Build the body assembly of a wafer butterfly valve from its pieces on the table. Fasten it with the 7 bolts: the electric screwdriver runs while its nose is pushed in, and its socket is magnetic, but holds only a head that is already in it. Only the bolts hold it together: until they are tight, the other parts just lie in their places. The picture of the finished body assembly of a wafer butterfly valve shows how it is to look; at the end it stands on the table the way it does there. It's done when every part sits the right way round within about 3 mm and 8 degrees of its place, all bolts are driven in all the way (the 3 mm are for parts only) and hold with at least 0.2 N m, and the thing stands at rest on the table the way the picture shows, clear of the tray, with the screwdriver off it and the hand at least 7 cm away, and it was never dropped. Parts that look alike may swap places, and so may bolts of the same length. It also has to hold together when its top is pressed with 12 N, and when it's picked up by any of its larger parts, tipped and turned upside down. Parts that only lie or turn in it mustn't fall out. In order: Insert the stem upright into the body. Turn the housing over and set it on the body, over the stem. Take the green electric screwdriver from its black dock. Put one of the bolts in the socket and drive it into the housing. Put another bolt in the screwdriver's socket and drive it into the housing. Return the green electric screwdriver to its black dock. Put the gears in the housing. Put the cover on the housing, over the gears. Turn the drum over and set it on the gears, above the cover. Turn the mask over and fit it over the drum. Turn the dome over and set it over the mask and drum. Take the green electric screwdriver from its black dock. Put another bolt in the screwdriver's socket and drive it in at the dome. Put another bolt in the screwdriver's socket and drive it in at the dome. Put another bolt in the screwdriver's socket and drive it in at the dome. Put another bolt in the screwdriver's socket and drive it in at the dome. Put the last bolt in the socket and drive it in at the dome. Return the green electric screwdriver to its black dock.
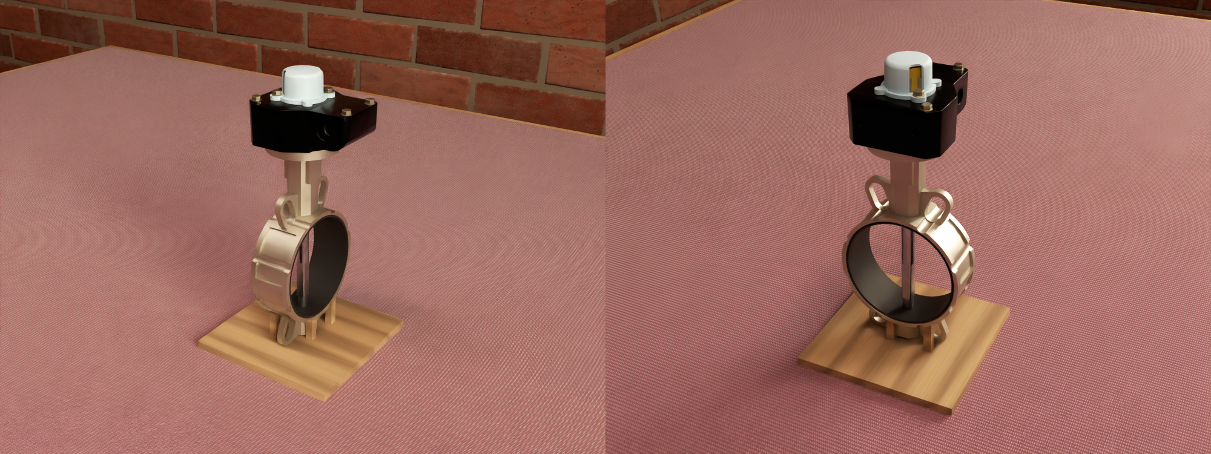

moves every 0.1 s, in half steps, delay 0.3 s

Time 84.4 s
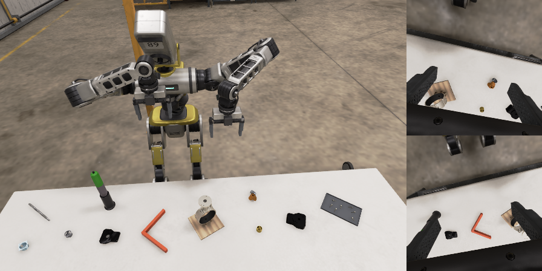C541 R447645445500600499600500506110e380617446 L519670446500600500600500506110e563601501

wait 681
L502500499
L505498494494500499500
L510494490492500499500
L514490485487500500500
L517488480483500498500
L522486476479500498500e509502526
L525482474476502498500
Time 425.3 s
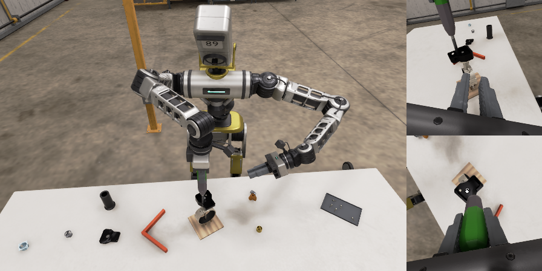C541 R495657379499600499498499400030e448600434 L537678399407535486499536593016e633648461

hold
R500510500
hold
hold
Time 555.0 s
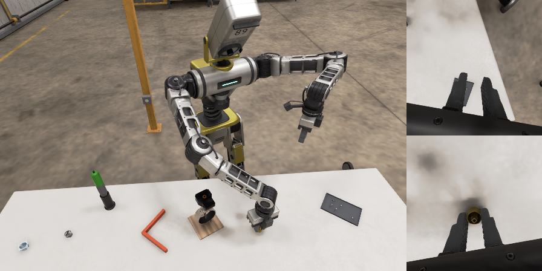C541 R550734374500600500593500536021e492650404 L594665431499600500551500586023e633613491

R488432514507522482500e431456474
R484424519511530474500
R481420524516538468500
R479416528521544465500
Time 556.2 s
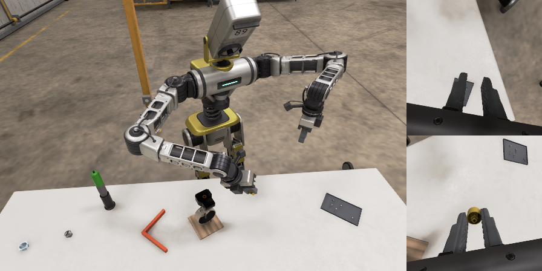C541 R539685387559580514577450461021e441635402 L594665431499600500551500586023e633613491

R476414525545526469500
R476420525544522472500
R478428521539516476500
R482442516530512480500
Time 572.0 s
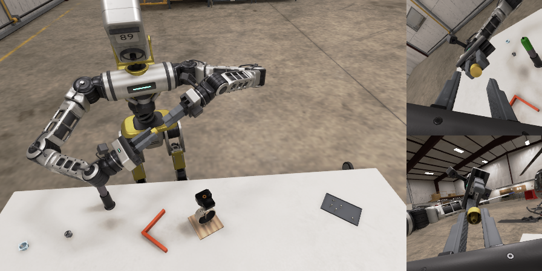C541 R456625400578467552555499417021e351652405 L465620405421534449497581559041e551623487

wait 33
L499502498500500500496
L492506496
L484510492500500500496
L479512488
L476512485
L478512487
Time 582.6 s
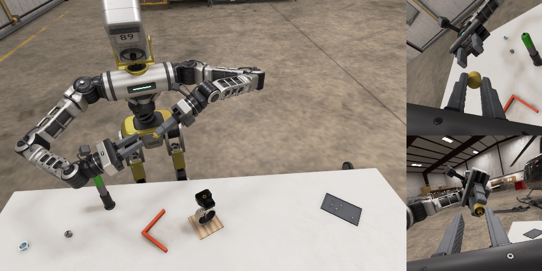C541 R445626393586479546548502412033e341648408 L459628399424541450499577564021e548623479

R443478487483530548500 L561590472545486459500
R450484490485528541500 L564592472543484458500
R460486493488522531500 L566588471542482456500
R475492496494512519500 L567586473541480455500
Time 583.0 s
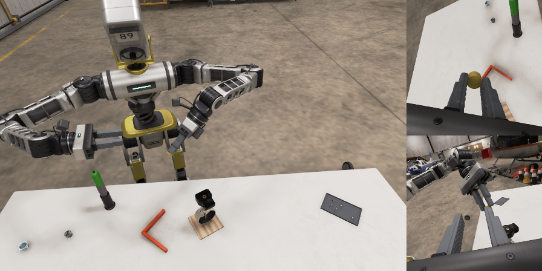C541 R431622390596520521521502402033e321627419 L472648393445575465511549587021e543616471

L567584473538480454500
L559578476532482459500
R502500499500500500500 L549570481525484464500
L535558487517490472500
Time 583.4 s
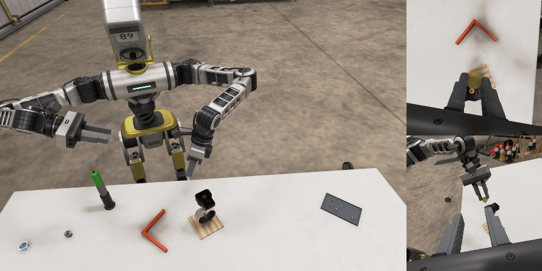C541 R425619389593536509511499401033e317623423 L485665387473595484510519598021e536614461

L521548492510494483500
L511536494504496492500
L503526498
L499512498500500500500
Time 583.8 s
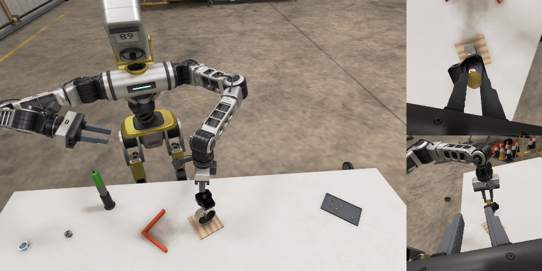C541 R425620389593536509510499401033e317623422 L494679383497600500502500600021e526615450

L498504501
hold
hold
hold
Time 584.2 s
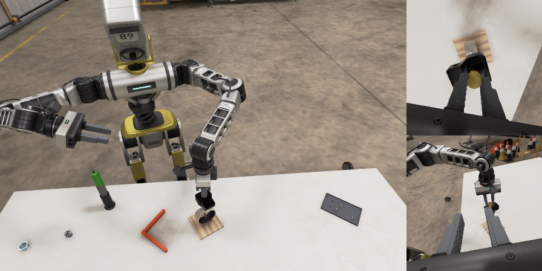C541 R425620389593536509511499401033e317623422 L495684383499600501501499600021e524618448

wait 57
L502504499
L503510500
L503514500
L501512502
L500508500
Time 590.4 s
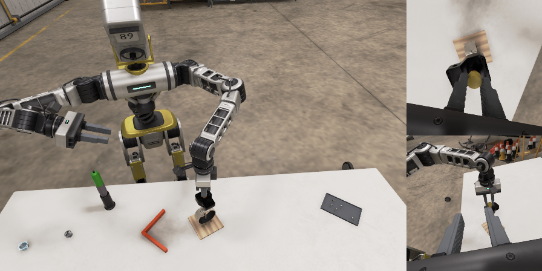C541 R425620389593536509511499401033e317623422 L495684383499600501501499600021e524618448

L502504499500498500500
L502502499
L501502502500498500500
hold
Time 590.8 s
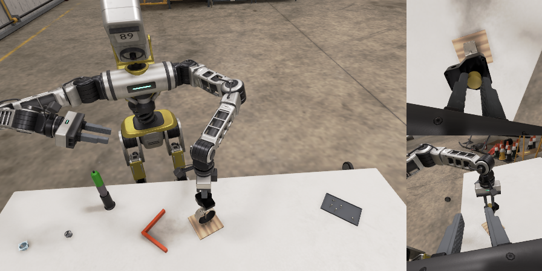C541 R425620389593536509511499401033e317623422 L496686383499600501501499600021e524619448

L498502501
L497502500
L497504500500504500500
L499504498500506500500
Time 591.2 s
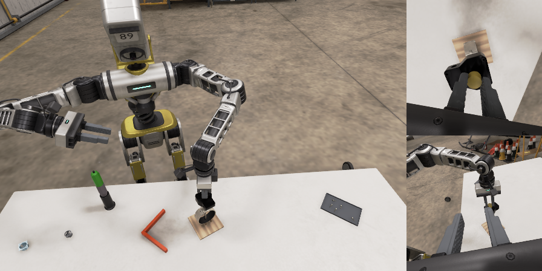C541 R425620389593536509511499401033e317623422 L496686383499600501499499600021e524619448

L500504497500506500500
hold
L502504499
hold
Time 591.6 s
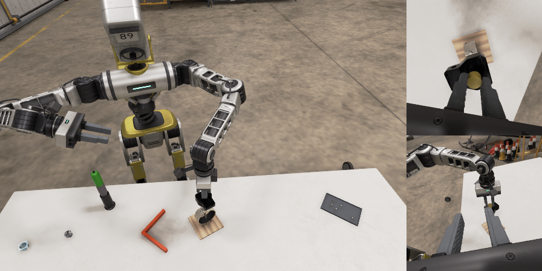C541 R425619389593536509511499401033e317623422 L496686383499600501501499600021e524619448

L501500502500498500500
L500500503500496500500
L498500501500494500500
L498500501
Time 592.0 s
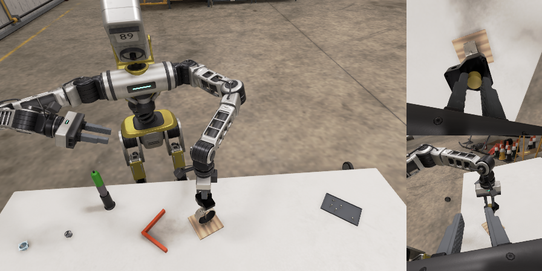C541 R425620389593536509511499401033e317623422 L496687383499600501503499600021e524620448

L500502500500500500500
L499502498500502500500
hold
L500500500
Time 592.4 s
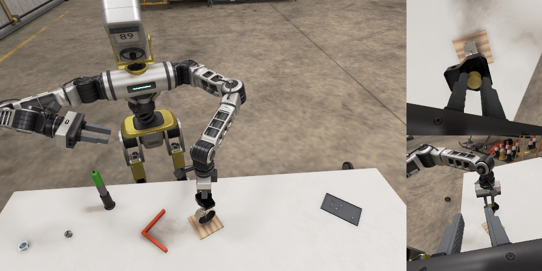C541 R425620389593536509511499401033e317623422 L496687383499600501499499600021e524620448

hold
hold
hold
hold
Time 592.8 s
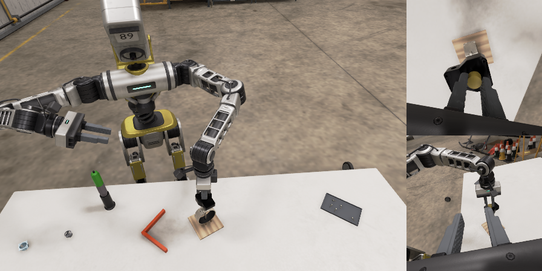C541 R425620389593536509511499401033e317623422 L495687383499600501500499600021e524620448

L500502500
hold
L500504500
L500504500
L500504500
L500504500
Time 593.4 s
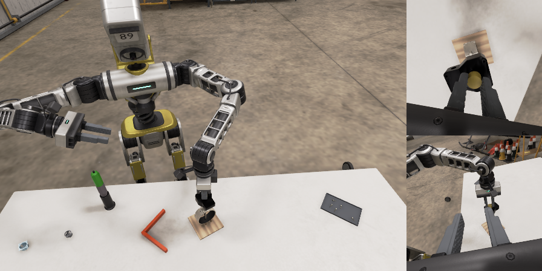C541 R425620389593536509511499401033e317623422 L496688383499600501500499600021e524620448

L500506500
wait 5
L500506500500500500515
L500506500500500500510
hold
hold
L500494500
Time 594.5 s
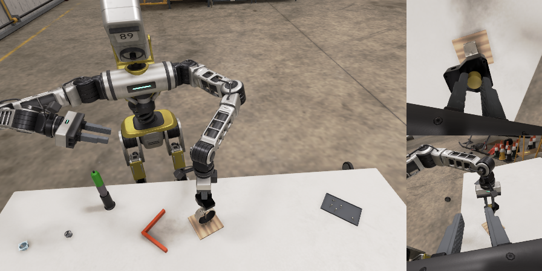C541 R425620389593536509511499401033e317623422 L495688383499600501500499600028e524620448

L500480500
L500468500
L500462500
L500460500
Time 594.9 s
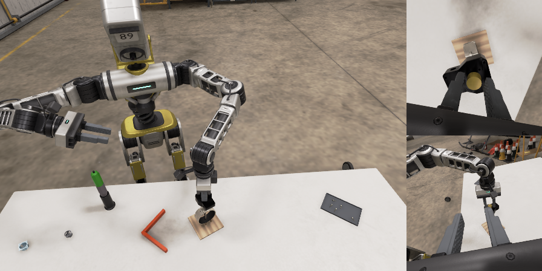C541 R425620389593536509511499401033e317623422 L495688383499600501500499600031e524620448

L500462500
L500470500
hold
hold
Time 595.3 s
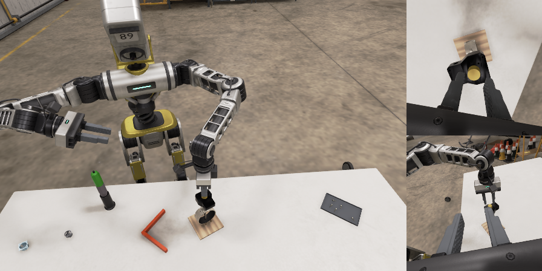C541 R425619389593536509511499401033e317623422 L495681383499600501500499600031e524617448

hold
L500500500
hold
hold
hold
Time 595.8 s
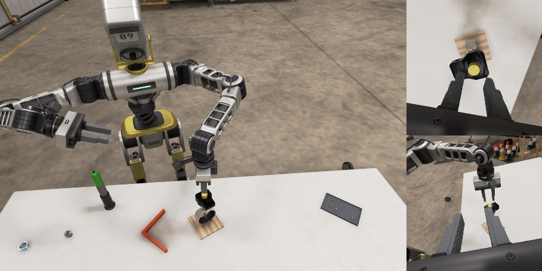C541 R425620389593536509511499401033e317623422 L496677383499600501500499600031e524615449

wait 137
R489516498501500504500 L503488508497500502500
R476538495502502513505 L508472521489500506500e533478535
R464558492503502520500 L512456533484500509500
R453570487503502525500 L515448541481500511500
R446580485504504529500 L518440544477500512500
R444586484504506532500 L519436549475500513500
